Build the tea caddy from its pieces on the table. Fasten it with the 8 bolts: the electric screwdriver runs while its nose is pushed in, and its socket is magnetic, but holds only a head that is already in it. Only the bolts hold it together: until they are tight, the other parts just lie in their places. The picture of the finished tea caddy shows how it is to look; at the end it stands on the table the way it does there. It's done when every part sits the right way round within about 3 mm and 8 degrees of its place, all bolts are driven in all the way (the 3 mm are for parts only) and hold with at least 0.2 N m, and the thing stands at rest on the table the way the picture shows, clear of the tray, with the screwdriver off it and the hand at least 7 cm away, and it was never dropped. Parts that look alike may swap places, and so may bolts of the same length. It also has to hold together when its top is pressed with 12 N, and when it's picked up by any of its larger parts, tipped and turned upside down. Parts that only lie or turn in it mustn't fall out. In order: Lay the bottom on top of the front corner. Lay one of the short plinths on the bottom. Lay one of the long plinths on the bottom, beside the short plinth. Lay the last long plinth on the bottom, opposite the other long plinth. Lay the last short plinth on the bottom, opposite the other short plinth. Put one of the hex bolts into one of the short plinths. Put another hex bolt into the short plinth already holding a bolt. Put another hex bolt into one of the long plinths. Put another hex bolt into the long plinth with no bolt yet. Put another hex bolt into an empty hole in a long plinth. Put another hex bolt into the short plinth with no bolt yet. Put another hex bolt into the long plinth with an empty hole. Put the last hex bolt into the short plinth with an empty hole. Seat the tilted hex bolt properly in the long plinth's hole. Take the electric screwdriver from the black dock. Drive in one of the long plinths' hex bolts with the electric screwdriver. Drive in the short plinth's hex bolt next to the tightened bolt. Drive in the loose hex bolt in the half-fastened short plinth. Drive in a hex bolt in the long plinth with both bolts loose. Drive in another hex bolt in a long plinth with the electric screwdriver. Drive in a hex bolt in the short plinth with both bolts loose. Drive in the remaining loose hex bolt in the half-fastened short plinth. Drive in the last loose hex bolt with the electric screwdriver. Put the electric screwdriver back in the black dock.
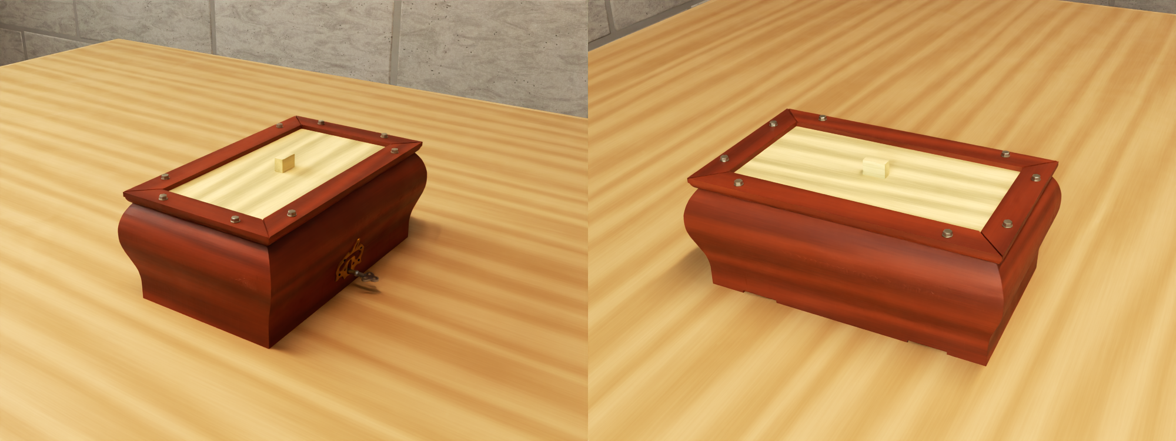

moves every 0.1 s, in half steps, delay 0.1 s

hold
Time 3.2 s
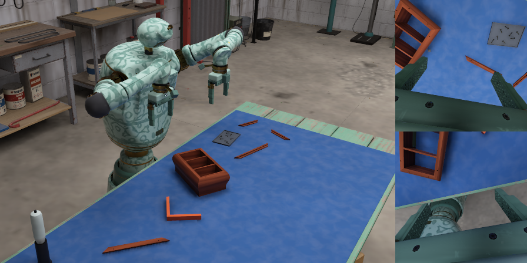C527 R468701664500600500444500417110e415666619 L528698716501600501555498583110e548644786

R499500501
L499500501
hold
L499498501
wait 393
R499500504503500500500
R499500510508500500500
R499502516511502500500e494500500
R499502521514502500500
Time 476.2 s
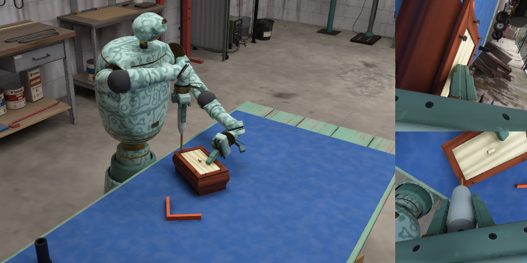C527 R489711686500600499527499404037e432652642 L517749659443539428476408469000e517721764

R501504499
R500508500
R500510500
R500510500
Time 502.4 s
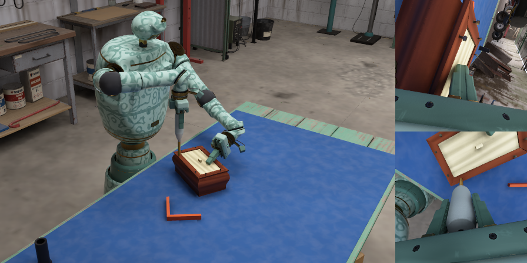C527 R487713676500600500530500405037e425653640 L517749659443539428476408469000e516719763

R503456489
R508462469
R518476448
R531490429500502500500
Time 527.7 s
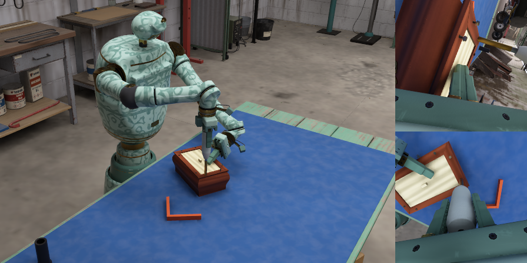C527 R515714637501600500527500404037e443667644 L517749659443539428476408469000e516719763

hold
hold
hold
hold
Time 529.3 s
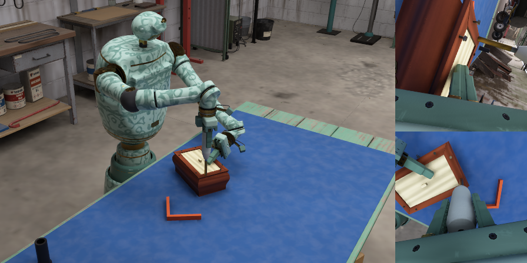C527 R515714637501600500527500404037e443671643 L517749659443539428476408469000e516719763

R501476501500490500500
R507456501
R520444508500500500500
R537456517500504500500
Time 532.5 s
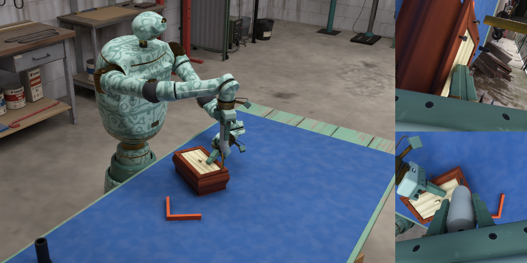C527 R533710645500600501528501404037e462667659 L517749659443539428476408469000e516719763

hold
hold
R494500500
R492502500
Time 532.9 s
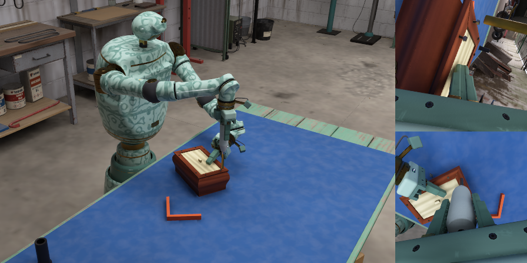C527 R533710645500600501528501404037e462667659 L517749659443539428476408469000e516719763

R492502500
R492500500
R496502501
R499502501
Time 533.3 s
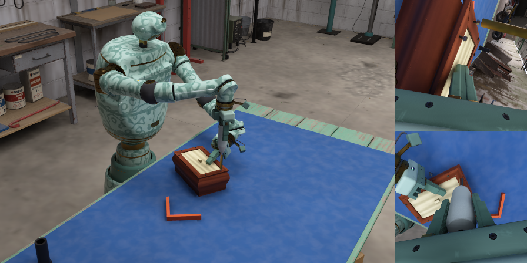C527 R531710645500600501528501404037e460668656 L517749659443539428476408469000e516719763

R500502500
R500502500
R499502501
hold
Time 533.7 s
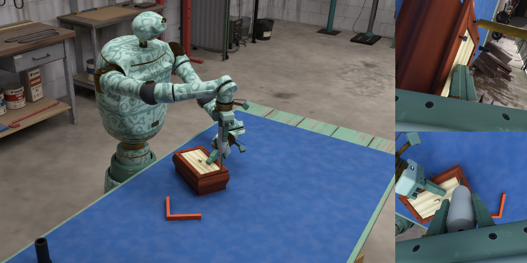C527 R531711645500600501528501404037e460668656 L517749659443539428476408469000e516719763

R499504501
R499504501
hold
hold
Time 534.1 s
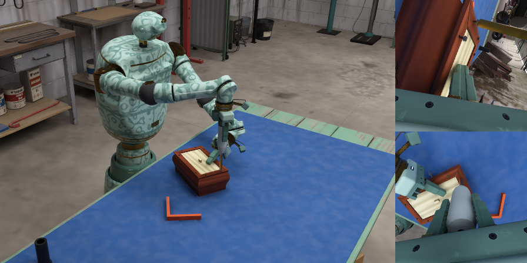C527 R531711646501600500528500404037e459668656 L517749659443539428476408469000e516719763

R499506501
R499508501
R499510501
R499510501
R499510501
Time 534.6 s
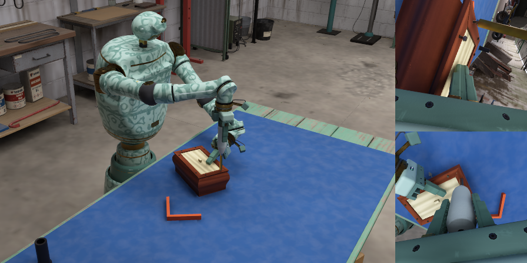C527 R531712646501600500528500404037e459669656 L517749659443539428476408469000e516719763

R497510500
hold
hold
hold
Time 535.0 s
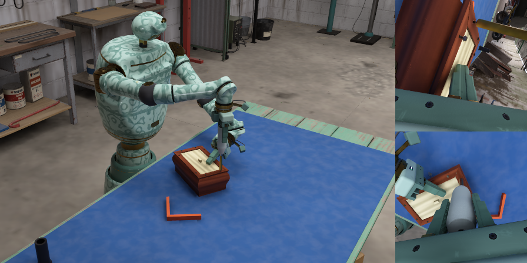C527 R531713646501600500528500404037e459669655 L517749659443539428476408469000e516719763

hold
hold
hold
R500506500
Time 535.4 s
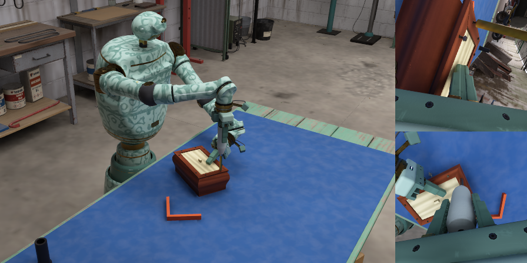C527 R531713646501600501528500404037e459669655 L517749659443539428476408469000e516719763

hold
hold
hold
hold
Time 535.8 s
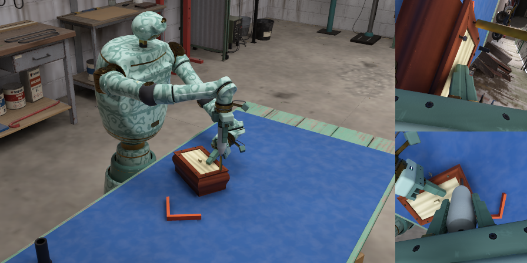C527 R531713646501600501528500404037e459669656 L517749659443539428476408469000e516719763

R499508501
hold
hold
R500506500
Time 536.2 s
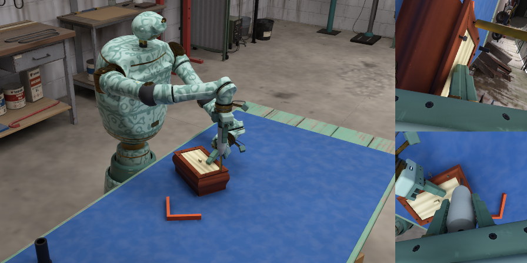C527 R531713646501600500528500404037e459669655 L517749659443539428476408469000e516719763

R500508500
hold
hold
hold
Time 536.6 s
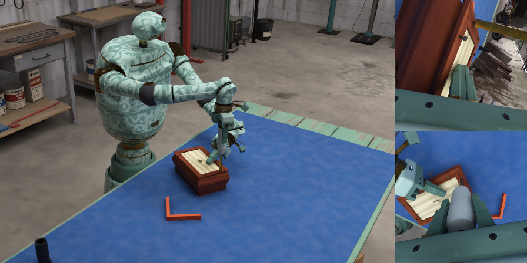C527 R531713646501600500528500404037e459669655 L517749659443539428476408469000e516719763

hold
R500508500
hold
hold
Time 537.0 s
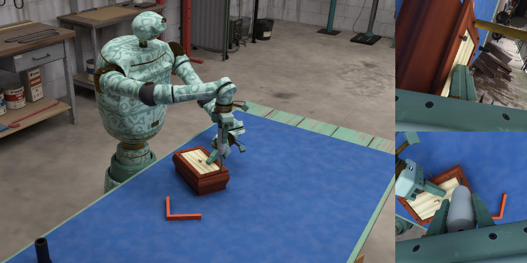C527 R531713646501600500528500404037e459669655 L517749659443539428476408469000e516719763

hold
hold
R500508500
hold
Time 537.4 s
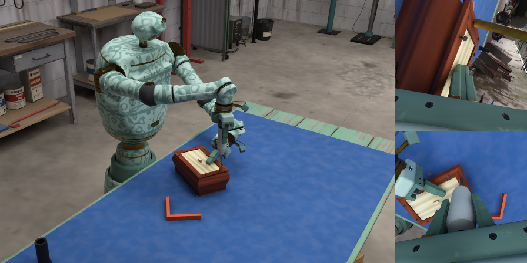C527 R531713646501600501528500404037e459669656 L517749659443539428476408469000e516719763

hold
hold
hold
R500508500
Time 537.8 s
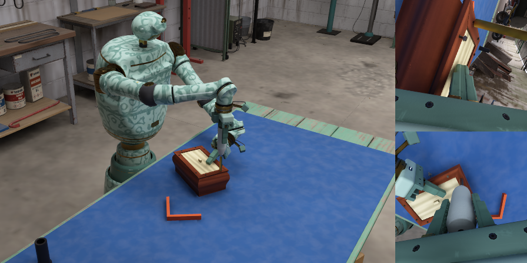C527 R531714646501600500528500404037e459669656 L517749659443539428476408469000e516719763

hold
hold
hold
hold
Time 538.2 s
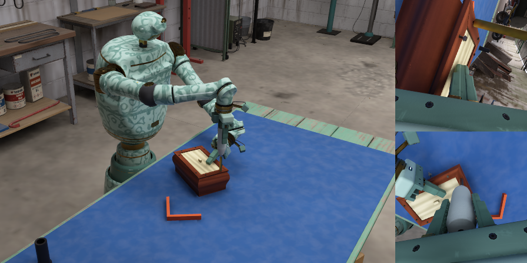C527 R531714646500600500528500404037e459670656 L517749659443539428476408469000e516719763

hold
hold
R500508500
hold
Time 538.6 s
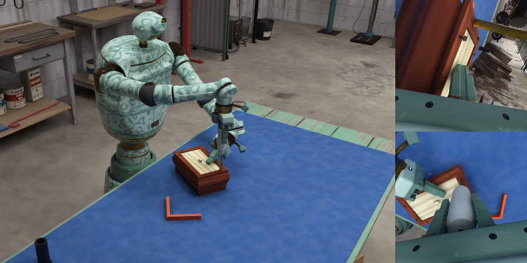C527 R531714646500600500528500404037e459670656 L517749659443539428476408469000e516719763

hold
hold
hold
R500508500
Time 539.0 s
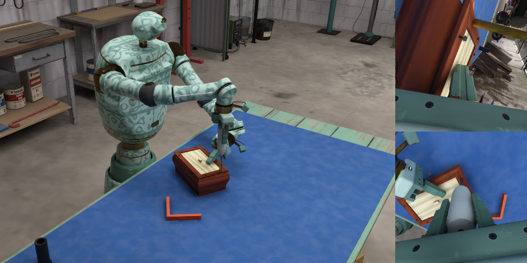C527 R531714646500600500528500404037e459670656 L517749659443539428476408469000e516719763

hold
hold
hold
hold
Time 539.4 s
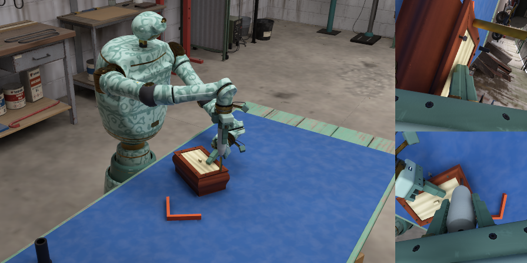C527 R531714646500600501528500404037e459670656 L517749659443539428476408469000e516719763

R500508500
hold
hold
hold
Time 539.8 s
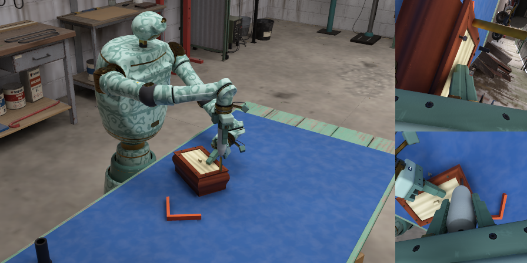C527 R531714646500600500528500404037e459670656 L517749659443539428476408469000e516719763

hold
hold
hold
R499508501
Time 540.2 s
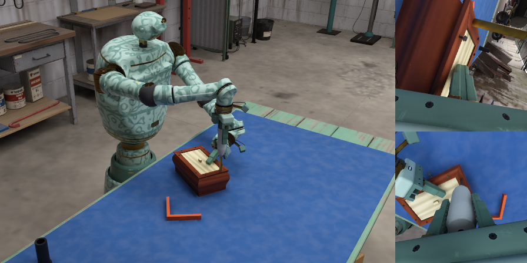C527 R531714646500600501528500404037e459670656 L517749659443539428476408469000e516719763

hold
R500508500
hold
hold
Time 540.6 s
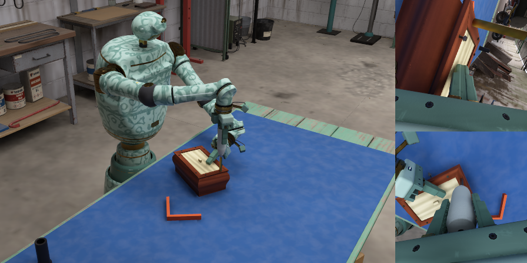C527 R531714646501600500528500404037e459670655 L517749659443539428476408469000e516719763

hold
hold
hold
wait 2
Re507546504
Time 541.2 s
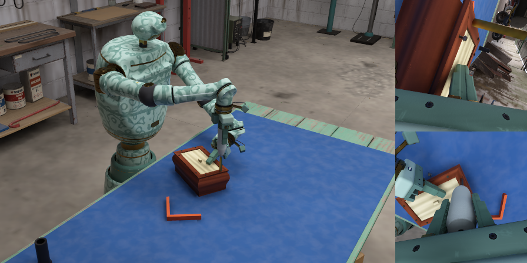C527 R531714646501600500528500404037e459670655 L517749659443539428476408469000e516719763

hold
hold
hold
hold
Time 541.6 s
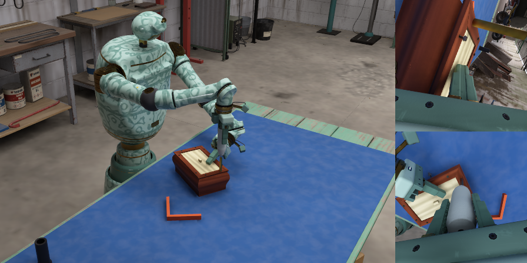C527 R531714646501600500528500404037e460675656 L517749659443539428476408469000e516719763

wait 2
R500504500
R500496500500494500500
R501486501500490500500
R503476503
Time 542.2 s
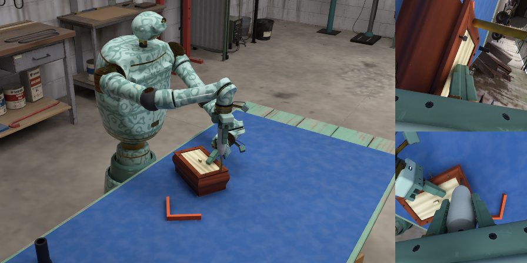C527 R531714646501600500530500404037e460675656 L517749659443539428476408469000e516719763

R504466513
R509474528500504500500
R513488538500506500500
R514498539500506500500
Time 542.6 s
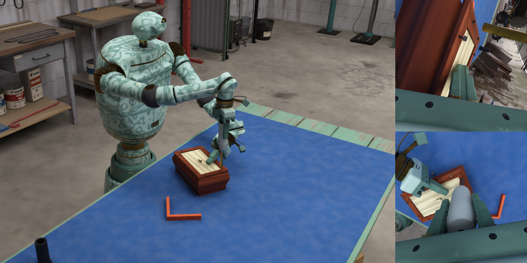C527 R532709649501600500531500405037e462672658 L517749659443539428476408469000e516719763

R514500534500504500500
R509500523
R503502508
hold
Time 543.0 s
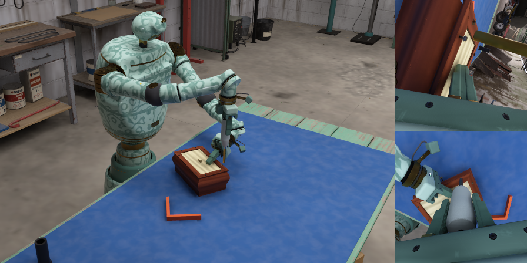C527 R535709656500600500528500404037e464671660 L517749659443539428476408469000e516719763

hold
R499498501
hold
hold
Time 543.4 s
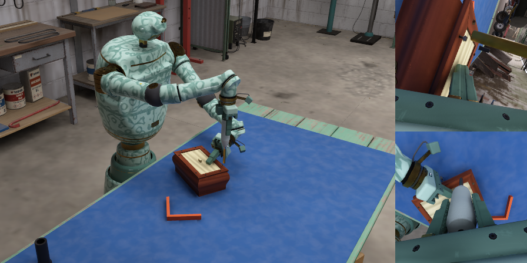C527 R535710656501600501528500404037e464672660 L517749659443539428476408469000e516719763

hold
hold
hold
R500498500
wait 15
R497498500
R494500500
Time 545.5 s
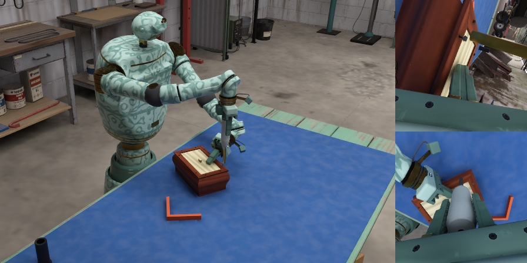C527 R535710656501600501528500404037e464672660 L517749659443539428476408469000e516719763

R492500500
R490500499
R491500497
R496502499
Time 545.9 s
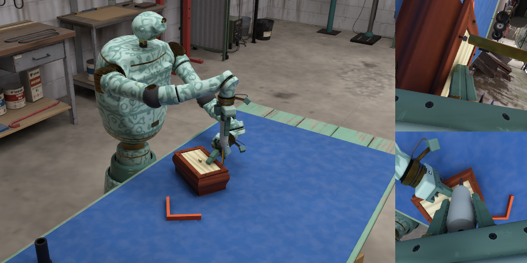C527 R533710656501600500528500404037e462673658 L517749659443539428476408469000e516719763

hold
R499502499
R499502499
hold
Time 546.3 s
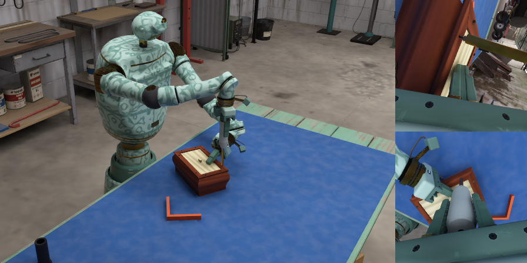C527 R533711656501600501528501404037e462673658 L517749659443539428476408469000e516719763

R500502500
hold
R500504500
hold
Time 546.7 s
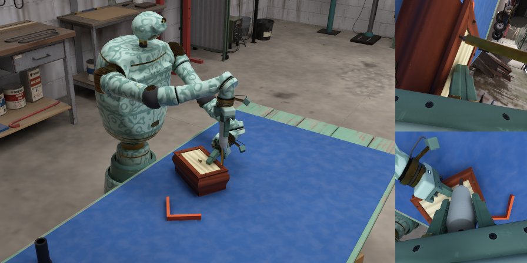C527 R533711656501600501528501404037e462673658 L517749659443539428476408469000e516719763

R500506500
R500508500
R500508500
R500508500
R499508499
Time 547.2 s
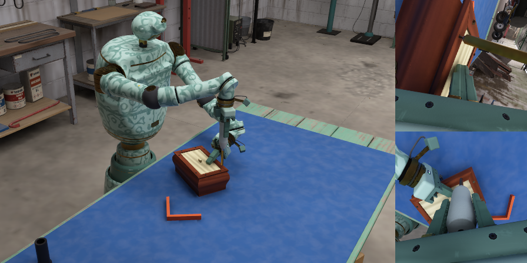C527 R533712656501600501528500404037e462674658 L517749659443539428476408469000e516719763

R499508499
R499508499
hold
hold
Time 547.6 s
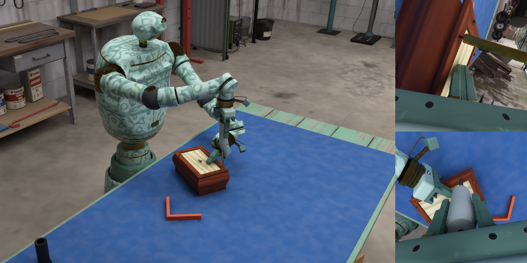C527 R533713656501600501528501404037e461674657 L517749659443539428476408469000e516719763

hold
hold
hold
hold
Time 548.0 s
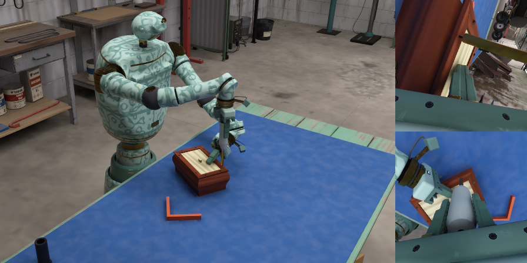C527 R533713656501600501528501404037e461674657 L517749659443539428476408469000e516719763

hold
hold
hold
hold
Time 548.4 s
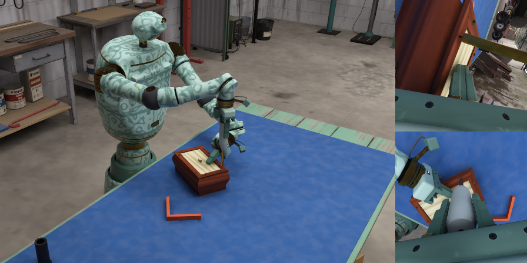C527 R533713656501600501528500404037e461674657 L517749659443539428476408469000e516719763

R499508499
hold
hold
hold
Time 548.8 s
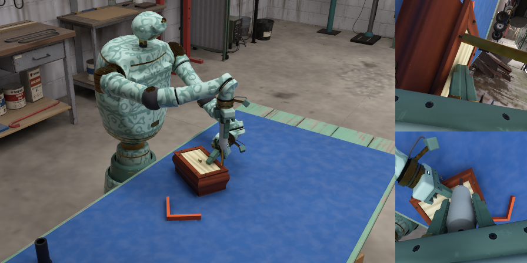C527 R533713656501600501528501404037e461674657 L517749659443539428476408469000e516719763

R500508500
hold
hold
hold
